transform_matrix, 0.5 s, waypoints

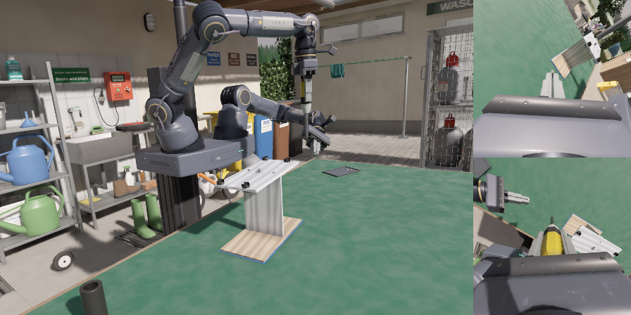R 472 59 382, -1 0 -100, 65 -76 0, 33. L 448 173 167, 32 -84 -44, -60 -53 60, 2. Base. Camera 929 -908 436, -61 76 -23, 79 61 -7
right matrix: 0.763 0.646 -0.005 0.472 0.646 -0.763 -0.004 0.059 -0.006 -0.001 -1.000 0.382; gripper: 0.033
left matrix: 0.738 -0.596 0.316 0.448 -0.070 -0.534 -0.843 0.173 0.671 0.600 -0.435 0.167; gripper: 0.002
base: 0.000 0.000 0.000

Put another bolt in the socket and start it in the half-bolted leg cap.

right matrix: 0.764 0.646 -0.006 0.472 0.646 -0.764 -0.003 0.059 -0.006 -0.002 -1.000 0.382; gripper: 0.000
left matrix: 0.149 -0.930 0.336 0.457 -0.176 -0.359 -0.917 0.106 0.973 0.078 -0.217 0.201; gripper: 0.000
